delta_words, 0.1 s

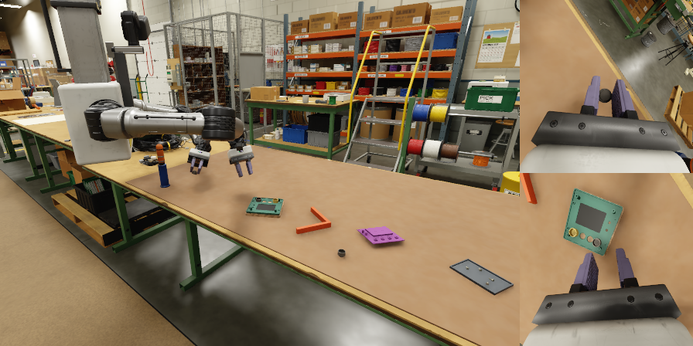R -69 400 1088, 25 88 -40, -93 10 -34, 32. L -303 421 1216, -5 41 -91, -94 -32 -9, 22. Base. Camera 537, -1 35 94, 100 2 0

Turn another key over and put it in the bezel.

R left 19 up 10 away 7 tipaway 9 cw 3 tipleft 2 open 3 L right 11 up 9 away 7 tipnear 5 ccw 5 tipleft 6 close 7 B500500500
